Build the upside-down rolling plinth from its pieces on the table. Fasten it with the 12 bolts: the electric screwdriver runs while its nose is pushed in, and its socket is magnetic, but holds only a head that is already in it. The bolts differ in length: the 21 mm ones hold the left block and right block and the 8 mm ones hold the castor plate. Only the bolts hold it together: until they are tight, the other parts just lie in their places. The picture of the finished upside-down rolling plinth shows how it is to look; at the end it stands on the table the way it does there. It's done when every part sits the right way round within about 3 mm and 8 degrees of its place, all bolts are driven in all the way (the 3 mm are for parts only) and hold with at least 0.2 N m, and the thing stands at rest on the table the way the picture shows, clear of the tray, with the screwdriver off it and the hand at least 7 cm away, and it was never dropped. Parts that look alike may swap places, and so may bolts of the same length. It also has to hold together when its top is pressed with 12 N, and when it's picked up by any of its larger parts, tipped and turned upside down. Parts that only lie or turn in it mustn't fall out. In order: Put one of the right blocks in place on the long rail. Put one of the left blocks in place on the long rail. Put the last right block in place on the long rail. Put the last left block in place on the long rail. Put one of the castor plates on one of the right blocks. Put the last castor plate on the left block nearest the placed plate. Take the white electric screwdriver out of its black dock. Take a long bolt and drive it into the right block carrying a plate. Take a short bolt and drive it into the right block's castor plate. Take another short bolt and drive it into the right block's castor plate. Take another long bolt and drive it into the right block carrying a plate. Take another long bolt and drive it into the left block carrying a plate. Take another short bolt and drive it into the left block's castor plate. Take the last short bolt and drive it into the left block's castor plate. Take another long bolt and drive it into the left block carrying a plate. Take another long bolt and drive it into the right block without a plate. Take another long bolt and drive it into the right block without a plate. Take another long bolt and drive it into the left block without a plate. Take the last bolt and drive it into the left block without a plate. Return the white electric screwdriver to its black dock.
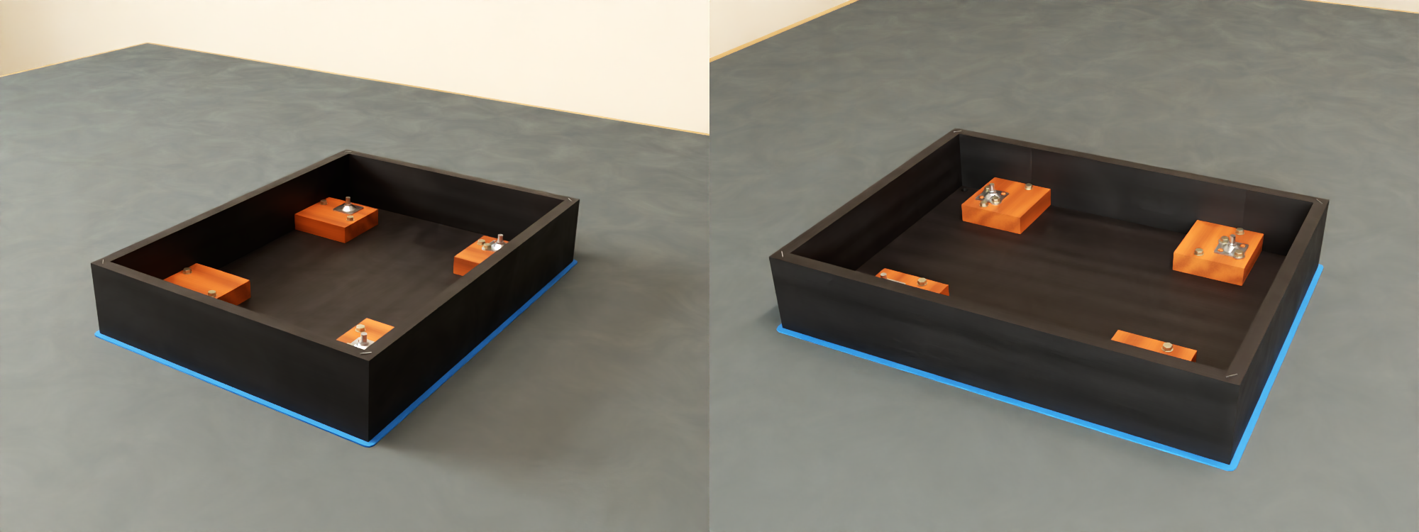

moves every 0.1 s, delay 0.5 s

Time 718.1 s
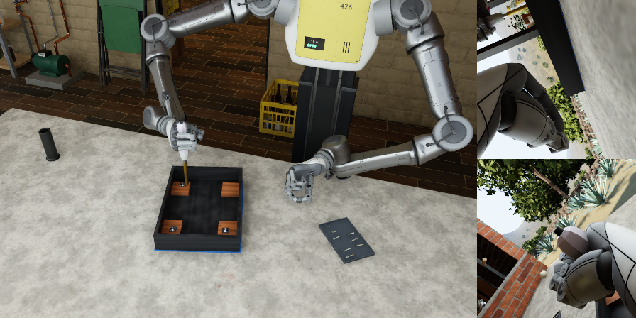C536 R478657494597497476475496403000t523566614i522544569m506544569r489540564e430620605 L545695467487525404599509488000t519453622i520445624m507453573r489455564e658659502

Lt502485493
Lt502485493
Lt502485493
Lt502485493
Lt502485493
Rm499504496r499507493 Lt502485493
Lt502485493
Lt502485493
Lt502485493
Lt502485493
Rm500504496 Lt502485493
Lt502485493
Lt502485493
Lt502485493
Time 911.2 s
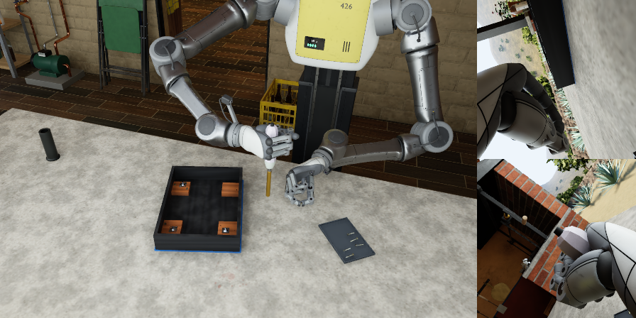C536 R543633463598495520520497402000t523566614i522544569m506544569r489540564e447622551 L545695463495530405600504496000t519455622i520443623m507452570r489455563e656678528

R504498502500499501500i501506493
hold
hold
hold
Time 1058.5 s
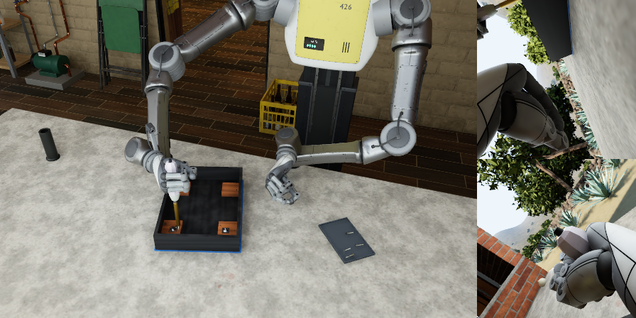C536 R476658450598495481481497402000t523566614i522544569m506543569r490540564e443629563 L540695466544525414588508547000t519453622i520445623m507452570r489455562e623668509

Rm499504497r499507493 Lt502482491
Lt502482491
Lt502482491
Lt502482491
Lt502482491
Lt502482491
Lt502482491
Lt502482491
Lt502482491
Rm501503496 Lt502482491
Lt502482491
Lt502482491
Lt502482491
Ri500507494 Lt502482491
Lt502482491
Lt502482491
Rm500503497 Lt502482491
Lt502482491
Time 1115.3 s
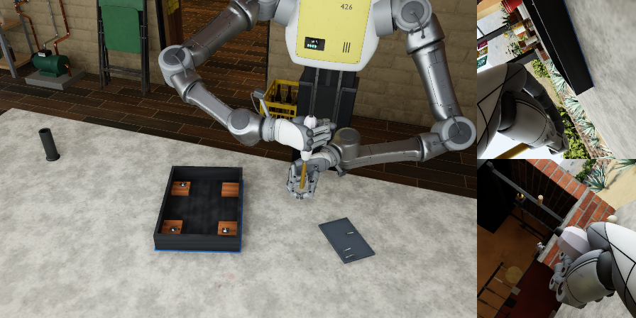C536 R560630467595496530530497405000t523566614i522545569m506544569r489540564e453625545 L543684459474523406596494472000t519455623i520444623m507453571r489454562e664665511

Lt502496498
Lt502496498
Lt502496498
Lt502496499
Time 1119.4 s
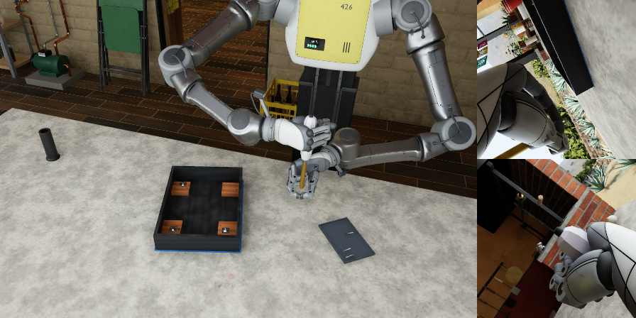C536 R560630467595496530530497405000t523566614i522545569m506544569r490540564e453625545 L543684459474523406596494472000t519455623i520444623m507453571r489454562e664665511

L501487501502498499500t502496499
L501488502t502496499e498491489
L500490502501499500500t502496499
L500492502t502496498
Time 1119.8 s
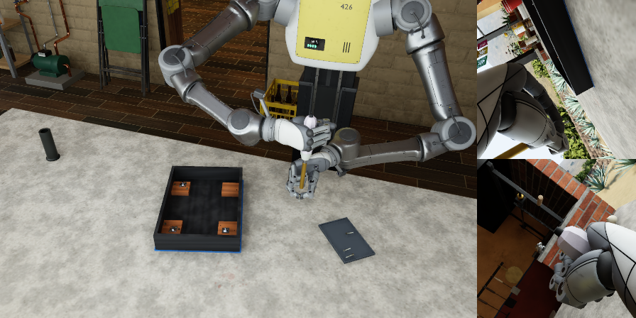C536 R560630467595496530530497405000t523566614i522544569m506543569r490540564e453625545 L543684459475523406596494472000t519455623i520444623m507453571r489454562e664665511

L500495501t502496498
Rm499504497 Lt502496498
Lt502496498
Lt502496498
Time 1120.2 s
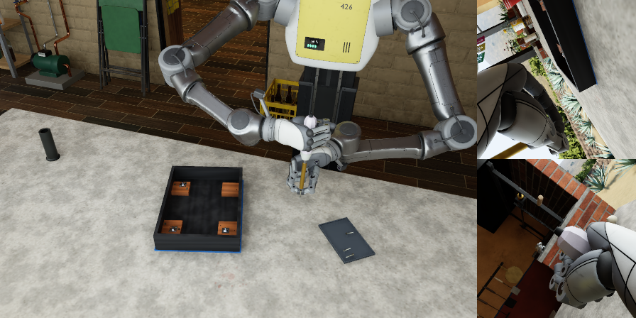C536 R560630467595496530530497405000t523566614i522544569m506543569r490540564e453625545 L544679459477526406596494474000t519455623i520444623m507453571r489454562e664661507

Rr499507493 L500504501t502496498
L501510501t502496498
L501513501t502496499
Ri501507494m500503496 L500513501t502496499
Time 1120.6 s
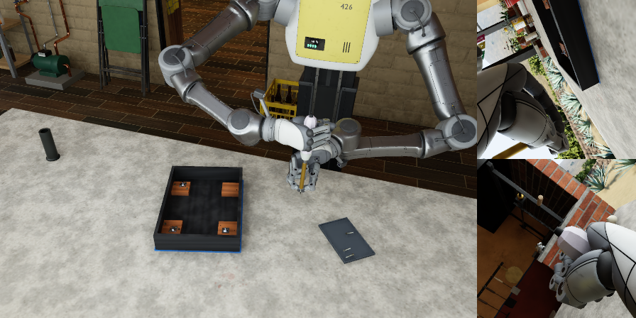C536 R560630467595496530530497405000t523566614i522545569m506544569r490540564e453625545 L543678459477526406597494475000t519455623i520444623m507453571r489454562e664661506

L500509502t502496499
Rm501503496 Lt502496498
Lt502496498
Rr499507494 Lt502496498
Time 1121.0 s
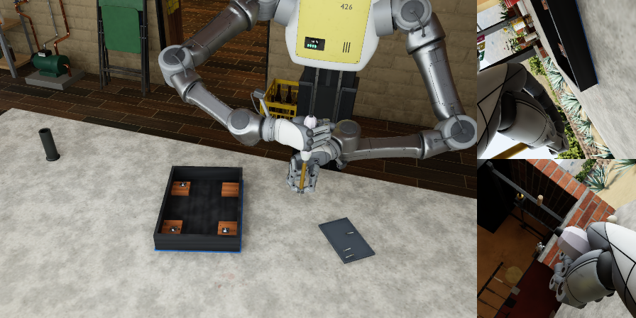C536 R560630467595496530530497405000t523566614i522544569m505544569r489540564e453625545 L544681459477526406597494475000t519455622i520444623m507453571r489454562e664663509

Lt502496498
Lt502496498
Lt502496498
Lt502496499
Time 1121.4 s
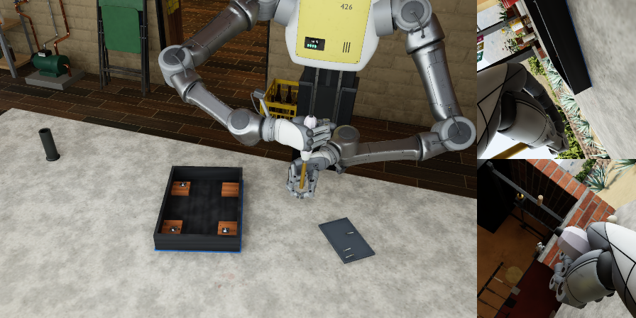C536 R560630467595496530530497405000t523566614i522545569m506543569r489540564e453625545 L543684460477526406597494475000t519455623i520444623m507453571r489454562e664665510

Lt502496499
Rm500504497 Lt502496499
Lt502496498
Lt502496498
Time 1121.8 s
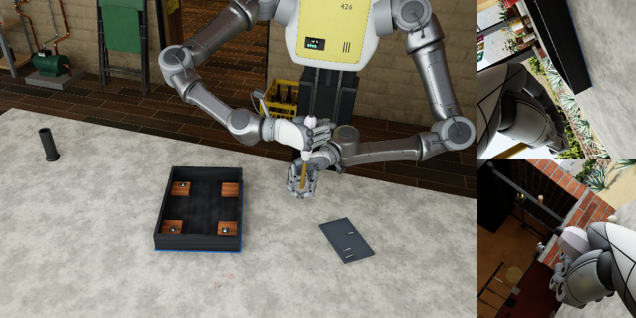C536 R560630467595496530530497405000t523566614i522545569m506543569r489540564e453625545 L543684460477526406597494475000t519455622i520444623m507453571r489454562e664664510

Rr500507493 Lt502496498
Lt502496498
Lt502496498
Lt502496498
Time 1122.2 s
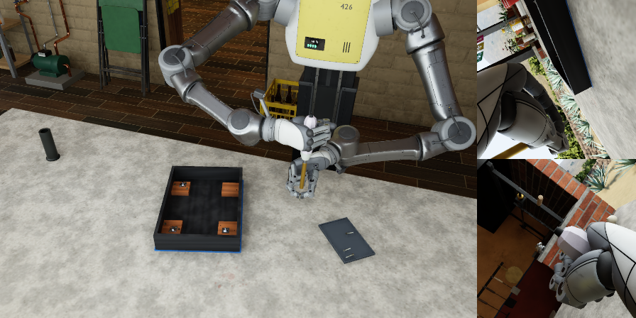C536 R560630467595496530530497405000t523566614i522545569m506544569r489540564e453625545 L543684460477526406597494475000t519455623i520444623m507453571r489454562e664664510

Ri500506493 Lt502496499
Lt502496499
Rm499503496 Lt502496498
Lt502496498
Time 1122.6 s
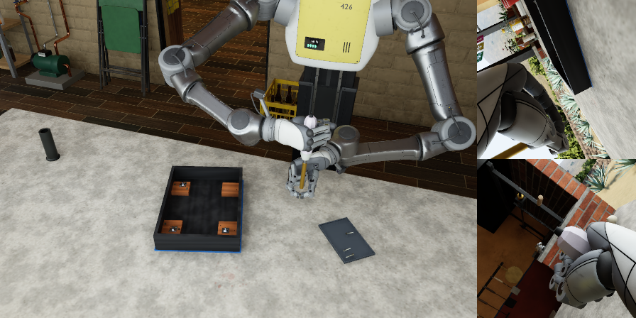C536 R560630467595496530530497405000t523566614i522545569m506544569r490540564e453625545 L543684460477526406597494475000t519455622i520444623m507453571r489454562e664664510

Lt502496498
Lt502496499
Lt502496499
Lt502496498
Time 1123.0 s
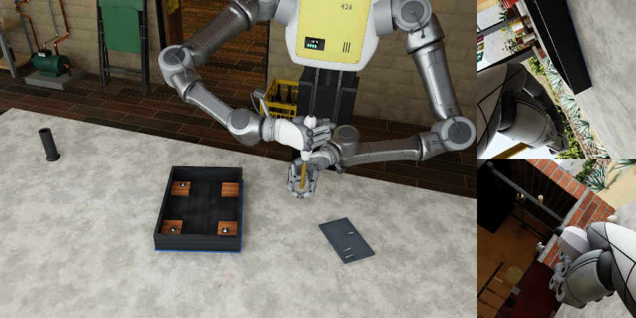C536 R560630467595496530530497405000t523566614i522545569m506544569r490540564e453625545 L543684460477526406597494475000t519455623i520444623m507453571r489454562e664664510

Rm501503497r499507493 Lt502496498
Ri501506494 Lt502496498
Lt502496498
Lt502496499
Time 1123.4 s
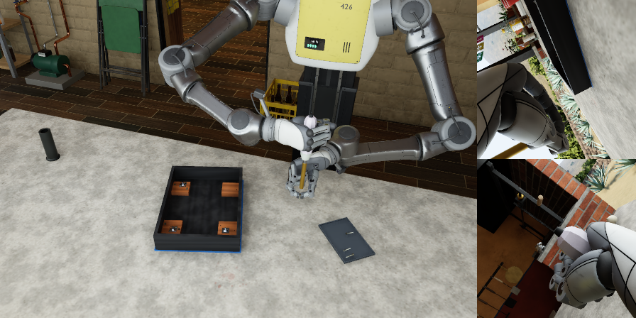C536 R560630467595496530530497405000t523566614i522545569m505543569r490540564e453625545 L543684460477526406597494475000t519455623i520444623m507453571r489454562e664664510

Lt502496499
Lt502496498
Lt502496498
Lt502496498
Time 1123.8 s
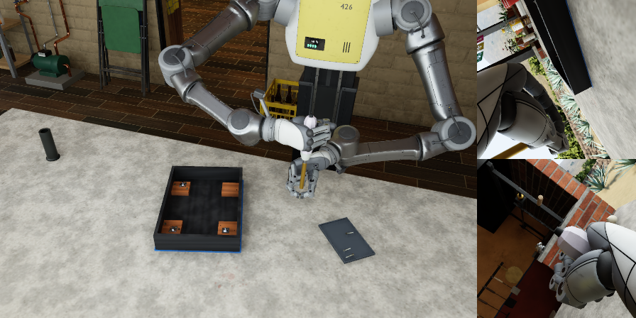C536 R560630467595496530530497405000t523566614i522544569m506543569r489540564e453625545 L543684460477526406597494475000t519455622i520444623m507453571r489454562e664664510

Lt502496498
Lt502496499
Lt502496499
Lt502496498
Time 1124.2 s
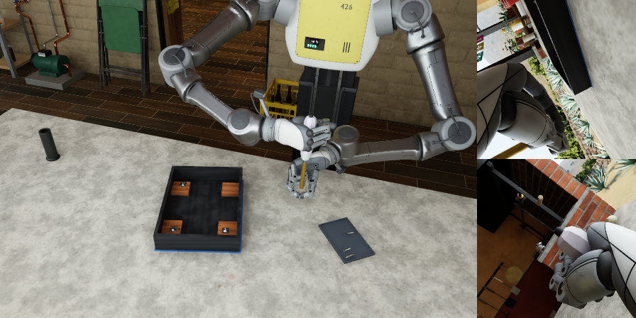C536 R560630467595496530530497405000t523566614i522544569m506543569r489540564e453625545 L543684460477526406597494475000t519455623i520444623m507453571r489454562e664664510

Rm499504497 Lt502496498
Lt502496498
Lt502496498
Lt502496499
Lt502496499
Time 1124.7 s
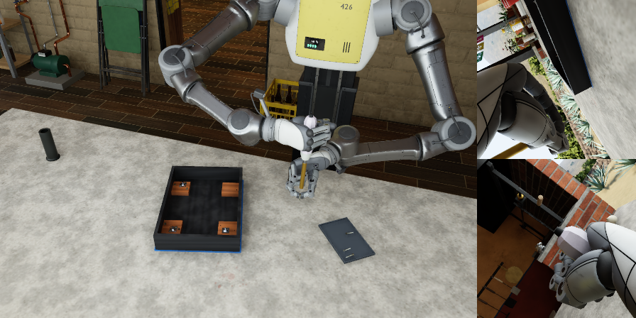C536 R560630467595496530530497405000t523566614i522544569m506543569r489540564e453625545 L543684460477526406597494475000t519455623i520444623m507453571r489454562e664664510

Lt502496498
Rm501503496 Lt502496498
Lt502496498
Lt502496498
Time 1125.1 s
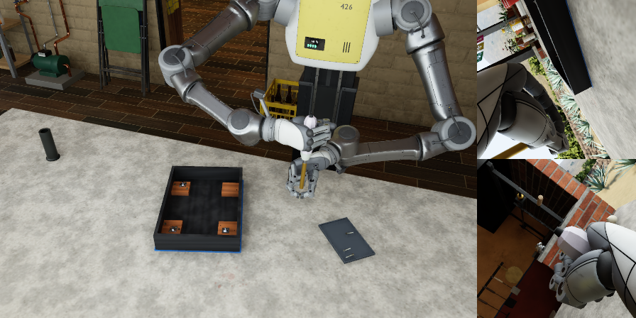C536 R560630467595496530530497405000t523566614i522545569m505544569r489540564e453625545 L543684460477526406597494475000t519455623i520444623m507453571r489454562e664664510

Lt502496499
Rr500507494 Lt502496499
Lt502496498
Lt502496498
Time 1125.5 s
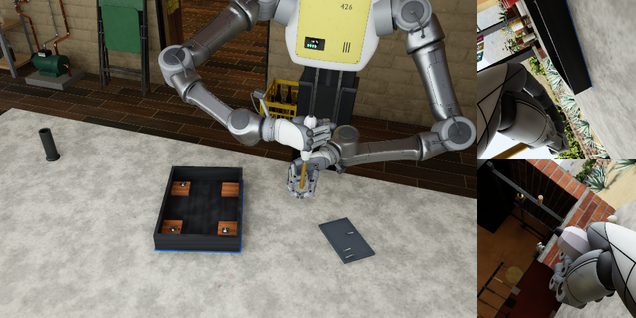C536 R560630467595496530530497405000t523566614i522545569m506544569r489540564e453625545 L543684460477526406597494475000t519455623i520444623m507453571r489454562e664664510

Lt502496498
Lt502496499
Ri501506494 Lt502496499
Lt502496498
Rr499507494 Lt502496498
